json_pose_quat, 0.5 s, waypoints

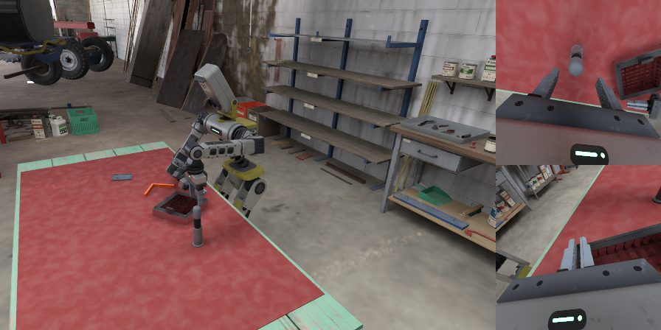R 312 189 79, -37 83 -41, 91 40 0, 8. L 494 451 225, 0 0 -100, -10 -100 0, 70. Base. Camera 1048 1488 894, -57 -72 -40, -79 61 3
{"right": {"position": [0.312, 0.189, 0.079], "rotation": [0.457, -0.459, -0.703, -0.295], "gripper": 0.008}, "left": {"position": [0.494, 0.451, 0.225], "rotation": [0.001, 0.999, -0.050, -0.001], "gripper": 0.070}, "base": [0.000, 0.000, 0.000]}

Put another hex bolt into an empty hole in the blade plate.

{"right": {"position": [0.308, 0.198, 0.065], "rotation": [0.456, -0.459, -0.702, -0.296], "gripper": 0.000}, "left": {"position": [0.493, 0.451, 0.225]}}
